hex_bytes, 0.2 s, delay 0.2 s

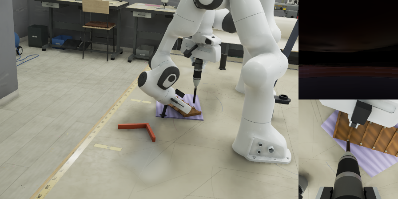R 258 466 1630, 0 100 0, -73 0 69, 37. L 205 665 1601, 72 57 40, -49 0 87, 0. Camera 701, 3 37 93, 100 -7 0

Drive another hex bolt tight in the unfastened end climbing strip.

8027F9822800800800FFF800800800800800800FF1
